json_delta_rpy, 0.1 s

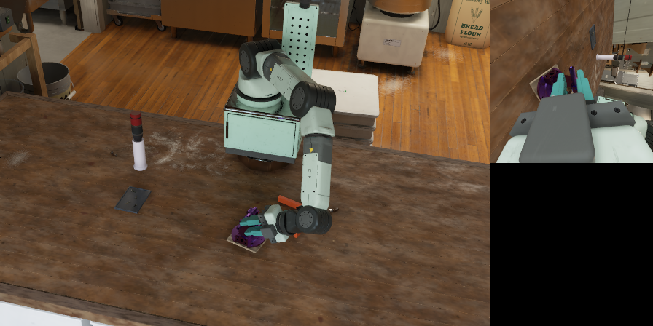R 491 49 103, -24 -83 -51, -15 -49 86, 23. Camera 1693 292 1228, -79 -17 -59, -23 97 3

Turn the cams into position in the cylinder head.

{"arm": {"position": {"x": -0.2, "y": -2.2, "z": -1.0}}}
